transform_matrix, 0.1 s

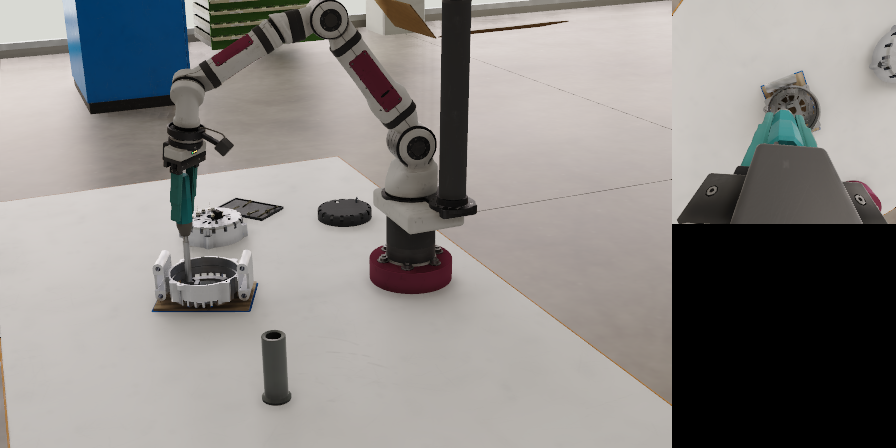R 447 -71 950, 11 -11 -99, -75 -66 -1, 31. Camera 748 1583 1561, -32 -87 -36, -93 36 -2
matrix: 0.655 -0.748 0.105 0.447 -0.740 -0.664 -0.109 -0.071 0.151 -0.006 -0.988 0.950; gripper: 0.031

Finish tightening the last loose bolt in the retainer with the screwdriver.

matrix: 0.655 -0.748 0.105 0.445 -0.740 -0.664 -0.109 -0.067 0.151 -0.007 -0.988 0.948; gripper: 0.000
